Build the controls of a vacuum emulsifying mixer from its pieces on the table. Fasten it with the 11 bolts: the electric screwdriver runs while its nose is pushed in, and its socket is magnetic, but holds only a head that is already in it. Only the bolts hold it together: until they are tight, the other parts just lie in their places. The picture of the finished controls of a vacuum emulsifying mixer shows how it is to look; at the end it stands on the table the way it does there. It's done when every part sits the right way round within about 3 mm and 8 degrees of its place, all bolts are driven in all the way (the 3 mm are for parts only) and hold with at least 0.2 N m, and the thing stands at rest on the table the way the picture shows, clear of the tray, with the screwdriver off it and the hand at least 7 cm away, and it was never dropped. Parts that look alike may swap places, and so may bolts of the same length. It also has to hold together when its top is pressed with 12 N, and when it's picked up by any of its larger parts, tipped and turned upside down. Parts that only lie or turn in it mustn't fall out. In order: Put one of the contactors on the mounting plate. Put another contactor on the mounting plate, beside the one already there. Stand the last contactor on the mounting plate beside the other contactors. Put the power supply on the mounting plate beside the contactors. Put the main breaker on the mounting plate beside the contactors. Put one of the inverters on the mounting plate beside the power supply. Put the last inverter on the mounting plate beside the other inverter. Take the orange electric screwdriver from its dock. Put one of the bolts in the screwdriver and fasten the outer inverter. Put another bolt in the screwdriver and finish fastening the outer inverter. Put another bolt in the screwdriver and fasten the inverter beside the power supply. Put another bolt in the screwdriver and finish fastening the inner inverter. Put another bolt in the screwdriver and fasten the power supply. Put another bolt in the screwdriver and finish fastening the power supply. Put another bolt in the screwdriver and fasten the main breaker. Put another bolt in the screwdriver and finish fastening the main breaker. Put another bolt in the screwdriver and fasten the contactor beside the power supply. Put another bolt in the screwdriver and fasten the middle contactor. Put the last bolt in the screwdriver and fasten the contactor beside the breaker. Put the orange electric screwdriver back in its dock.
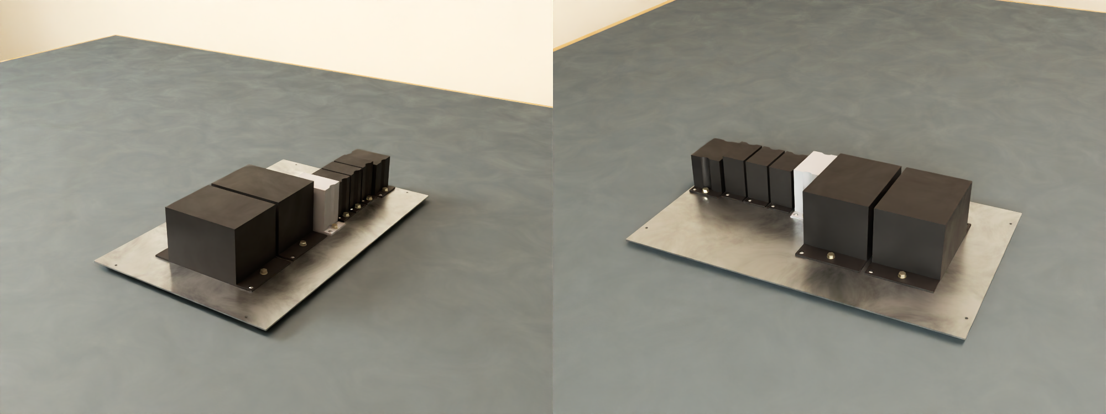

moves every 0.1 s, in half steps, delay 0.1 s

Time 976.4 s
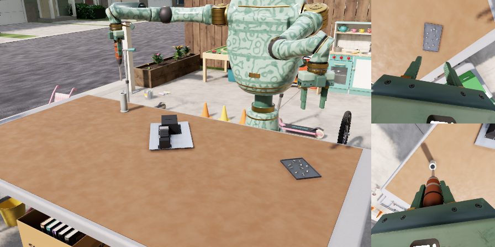C522 R406581718500600499547499412035e471533751 L609600537499600500600501507056e594559607

R502498501502500501500
hold
hold
R502496501
R504496497
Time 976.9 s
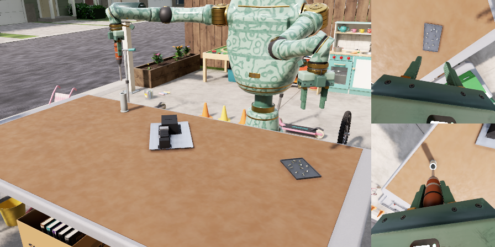C522 R406582718500600500547500412035e471533750 L609600537499600500600501507056e594559607

R508498475500490500500
R520506421500466500500
R546516351500434500500
R582532293500406500500
R625546265500388500500e484546402
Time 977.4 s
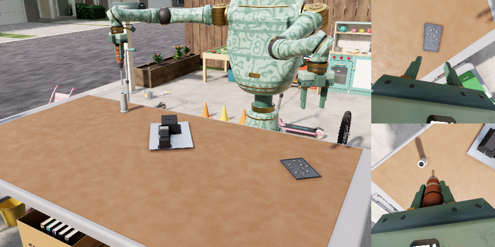C522 R412584697500600500573500431035e469534745 L608600538499600500600501507056e594559607

R660556270501382498500e494568391
R681556300499388497500e504578393
R680548340499400497500e515574403
R663534380498416499500e522566415
R633520415498436499500
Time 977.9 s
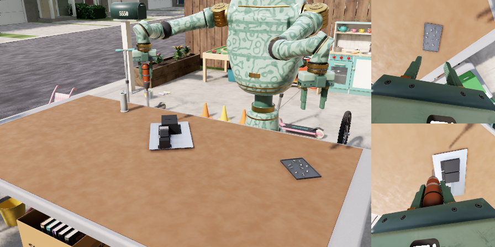C522 R454598646500600501598500522035e468550718 L608600537499600500600501507056e594559607

R593512449498458499500e518534453
R549504477499480497500
R516500494
R502496501500498500500
hold
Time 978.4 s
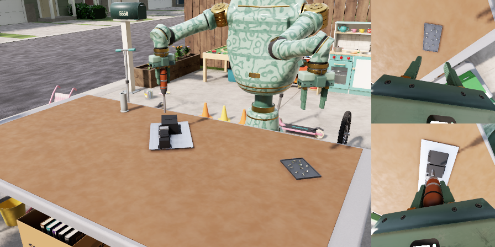C522 R471601636501600500589499546035e472558708 L608600537499600500600501507056e594559607

hold
hold
hold
hold
R501496503500502500500
R501494503
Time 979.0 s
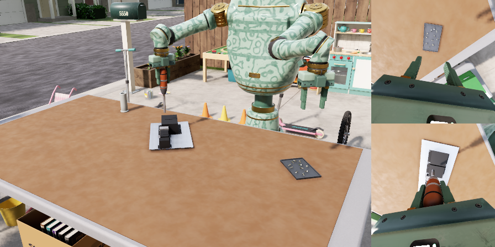C522 R471601636500600500588500547035e472558708 L609600537499600500600501507056e594559607

hold
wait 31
L503498499498502499500
L502494496497504496500
L503488493494508493500
L504484486491512491500
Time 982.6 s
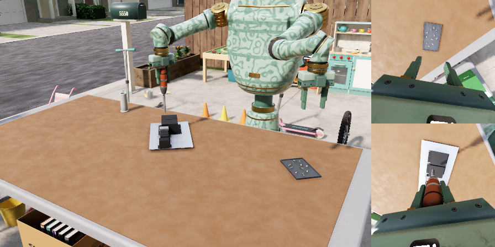C522 R471600637500600500589500546035e472558708 L609600537500600499600500506056e594559607

L506480483490514489500
L502474481487518485500e509514500
L499470479485524480500
L495468478484528477500
L491466478483532474500e510524502
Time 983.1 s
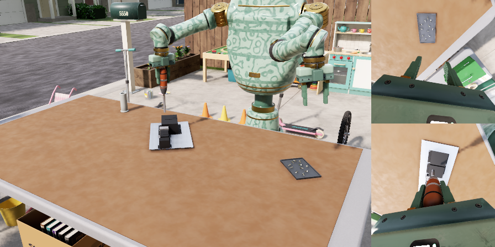C522 R471600636500600500589500546035e472557708 L609594532512599488599487492056e595562608

L483464479483536470500
L475466484485540466500e510530507
L464468487486544465500
L452474493486548460500e513534510
L439478498487552458500
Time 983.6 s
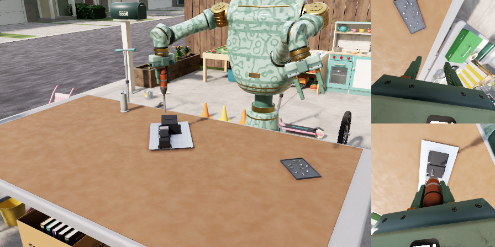C522 R471601637500600500589499546035e472558708 L603585527531589468583458464056e597568609

L430486502488554459500e517534510
L416492504489556462500e522530504
L403500505489556468500e527524495
L391508501489558481500e529514485
L385520499496558494500e536502471
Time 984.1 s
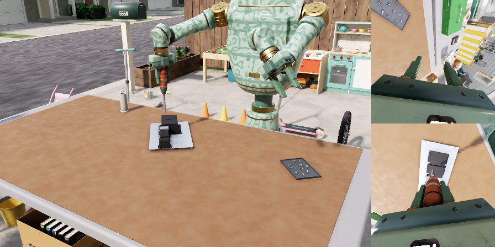C522 R471600637500600500589500546035e472557708 L583582527538571441538430440056e602575611

L392532500505554504500e543488456
L412546503513546510500e549478448
L441558508521538512500e553472448
L471568510530526512500e554468451
L498574514534516512500e554466452
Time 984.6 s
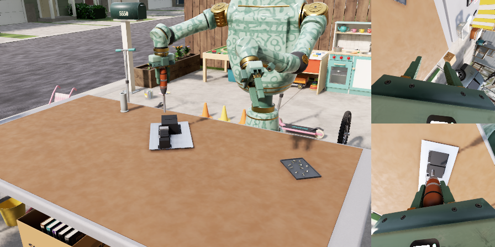C522 R471600637500600500589500546035e472557708 L558592528510574434509433426056e612572601

R502498501 L522578515538506509500e556468456
L541574515540498508500e556466460
L558570514540490508500e555468464
L568562515539484507500e554468470
L575554514537478506500e551470476
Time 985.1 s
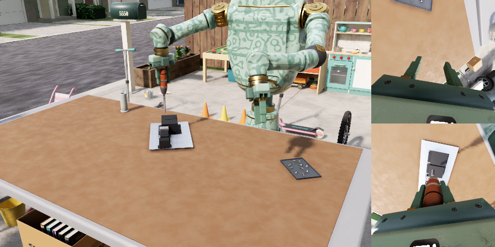C522 R471601636500600500589500546035e472558708 L564613532502592460509460409056e626564591

L574542511534474507500e547470480
L572534507531472508500e543474483
L567526508528472507500e539476488
L562520505522474506500e534480489
L551512504517478506500e528482491
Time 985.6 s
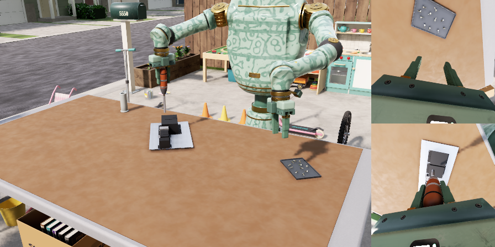C522 R471601637500600500589499546035e472558708 L583625535502599488530488406056e638558586

L540508504514480504500
L532506502512484503500e516492494
L521506501508488502500
L513500502504494502500
hold
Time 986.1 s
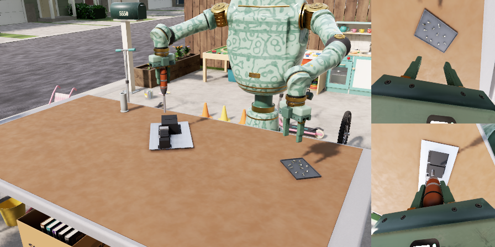C522 R471601637500600500589499546035e472558708 L593628535500600500546499411056e644555584

hold
hold
hold
hold
hold
Re496486500
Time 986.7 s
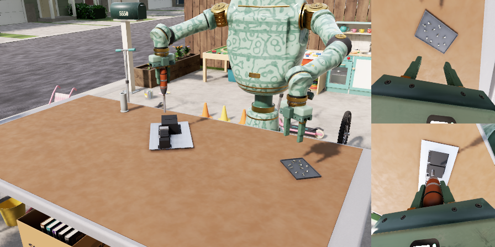C522 R471601637500600500589500546035e472558708 L593628536500600500546500411056e644555584

Re489468504
Re487456505
Re488454503
Re490454502
Re491454500
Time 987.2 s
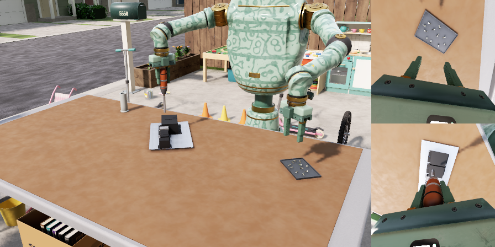C522 R471601636500600500589500546035e470550709 L593628536500600500546500411056e644555584

Re494456499
hold
hold
hold
hold
hold
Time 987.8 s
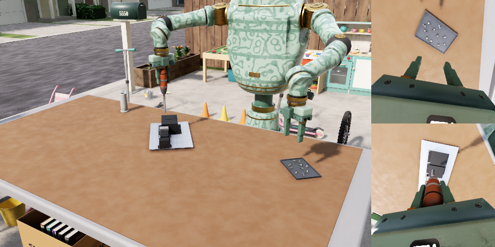C522 R471601637500600500589499546035e469542709 L593628536500600500546500411056e644555585

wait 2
R502496501 L500498500
Le505504494
R502494501
L502498501e513512491
Le513512491
R501498503 Le516520490
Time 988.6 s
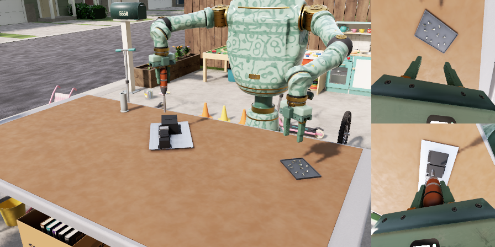C522 R471600636500600500589500546035e468544709 L593627535500600500546500411056e645555583

Le515518487
L502498501e515520487
Le515522487
Le513522486
Le513524486
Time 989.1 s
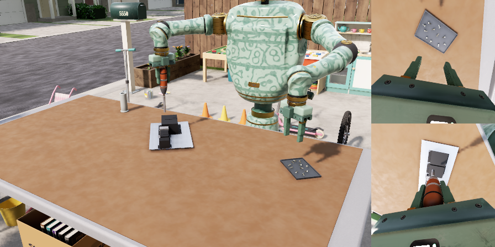C522 R471600636500600500589500546035e466549709 L593627535500600500546500411056e650561580

Le513524486
Le510524487
Le508524488
Le508522488
Le507520490
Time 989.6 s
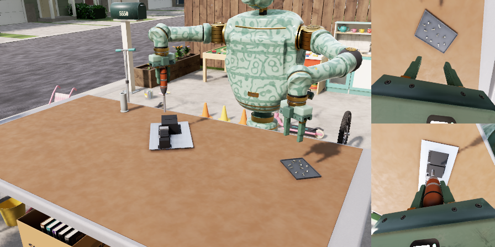C522 R471600637500600500589500546035e464555708 L593628535500600500546500411056e653567577

L501500503
R502498501 L502500501e503514493
R501500503 L502500501
Le502516492
L498498499
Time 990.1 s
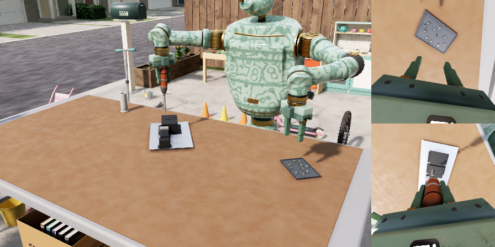C522 R471601637500600500589500546035e462559707 L594628536500600500546500411056e655571575

hold
hold
hold
hold
hold
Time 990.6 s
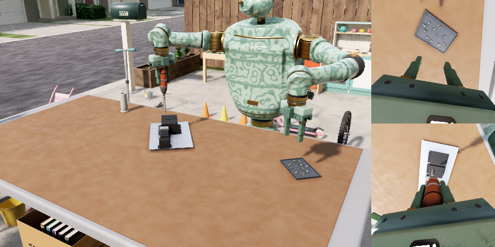C522 R471600637500600500589500546035e462560707 L593628535500600500546500411056e655572575

hold
hold
hold
L502502501
R502506501 L502508501
R502512501 L502520501
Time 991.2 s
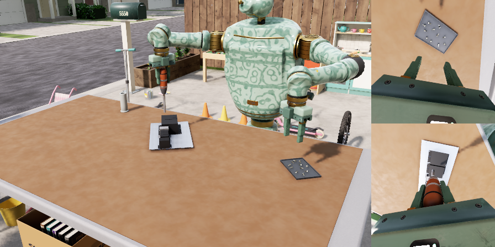C522 R471601637500600500589500546035e462560707 L593628535500600500546500411056e655572575

R500516500 L501540503
R500514500498498499500 L501556503
L502564501
L503560499500500500460
L502544501500500500460
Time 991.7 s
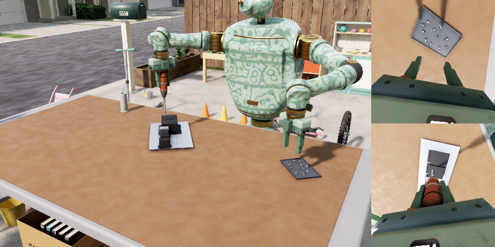C522 R471604636501600499588499547035e462562708 L594641535500600500546500411054e654578575

L499526502500500500470
L499510502
hold
hold
hold
hold
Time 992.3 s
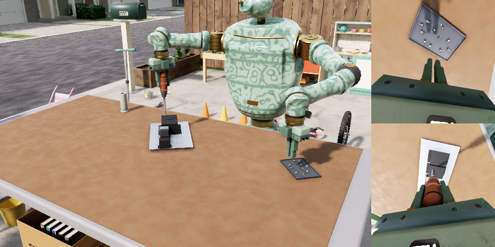C522 R471604636501600500588499547035e462562708 L593646536500600500546500411007e653581576

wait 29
L502500501500502500500
L505502504500510500500
L509506509500522500500
L515510516500538500500
L519518525500554500500
L523524531500568500500
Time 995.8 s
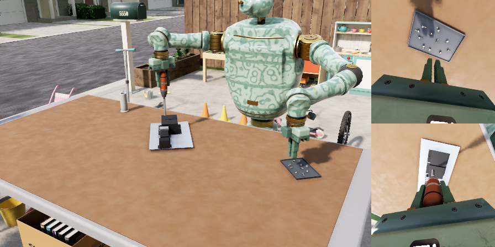C522 R471604636501600500588499547035e462562708 L596648538500600500527500404007e655582576

L526528534500576500500
L527528533499580502500
L527526533500576500500
L525520527500566500500
L520516523500554500500
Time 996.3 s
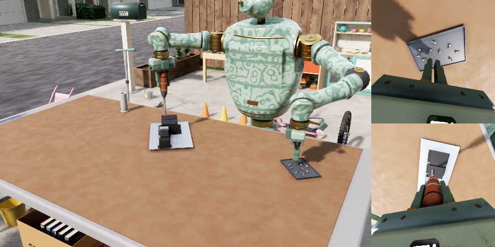C522 R471604636501600500588499547035e462562708 L602655546500600500461500408007e664586579

L515512516500538500500
L509508509500522500500
hold
hold
hold
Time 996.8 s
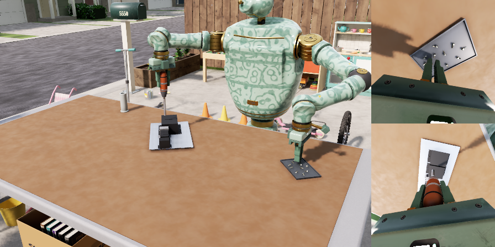C522 R471604636501600500588499547035e462562708 L605657549500600500440500420007e668588581

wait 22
L502500501
L503508499500496500500
L504518497500494500500
L503522499
L503520499500498500500
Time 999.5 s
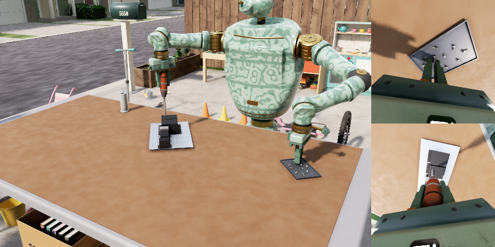C522 R471604636501600500588499547035e462562708 L605660548500600500443500418007e668588581

L502510501
L502502501
L502500501500500500493
hold
hold
